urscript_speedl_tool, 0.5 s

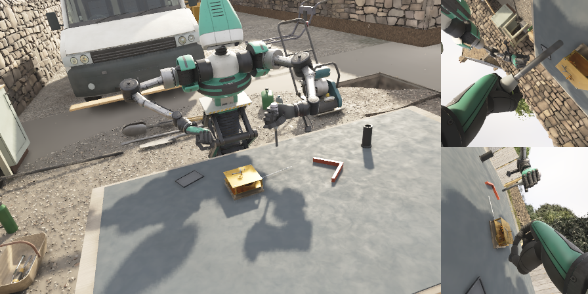R -152 684 1244, 18 78 -61, 88 -40 -26, 0, tips 18 41 105, 19 54 107, 6 45 63, -10 43 56, -22 42 51. L 108 560 1181, -71 3 -71, 71 -7 -71, 0, tips 35 -65 102, 20 -38 68, 5 -37 68, -9 -32 64, -22 -31 61. Base. Camera 1563, -7 47 88, 99 14 0

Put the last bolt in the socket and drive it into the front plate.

speedl(in_tool([0.030, 0.057, -0.020, -0.31, -0.31, -0.53]), a=5) # right
rq_move(255) # right
set_thumb([0.000, 0.000, 0.000]) # right
set_index([0.000, 0.000, 0.000]) # right
set_middle([0.000, 0.000, 0.000]) # right
set_ring([0.000, 0.000, 0.000]) # right
set_little([0.000, 0.000, 0.000]) # right
speedl(in_tool([0.000, 0.000, 0.000, 0.00, 0.00, 0.00]), a=5) # left
rq_move(255) # left
set_thumb([0.000, 0.000, 0.000]) # left
set_index([-0.002, 0.000, 0.000]) # left
set_middle([0.000, 0.000, 0.000]) # left
set_ring([-0.001, 0.002, 0.000]) # left
set_little([0.000, 0.000, 0.000]) # left
set_base([0.000, 0.000, 0.000])
